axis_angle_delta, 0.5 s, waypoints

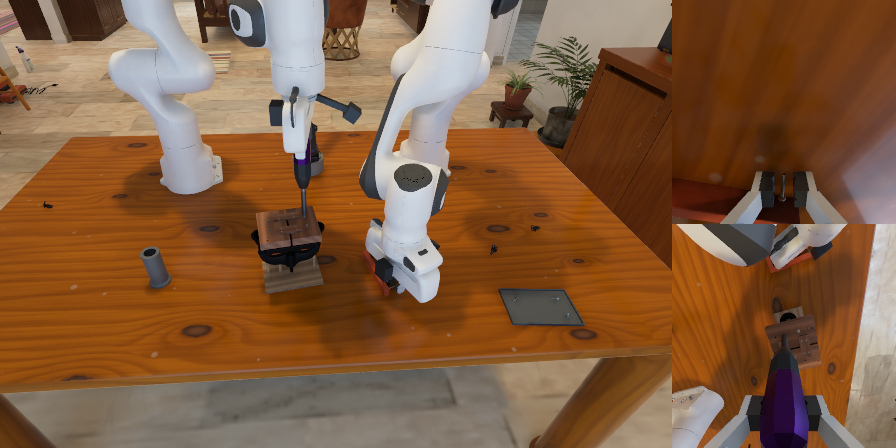R 446 -10 317, 0 0 -100, 99 -10 0, 32. L 525 187 12, 0 0 -100, 88 47 0, 15. Camera 1118 3 669, -78 6 -63, 7 100 1

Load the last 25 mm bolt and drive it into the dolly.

right position: 0.0 0.0 -0.6; rotation: 0.85 -0.52 -0.05 0.3; gripper: 2.3
left position: 0.0 0.0 0.0
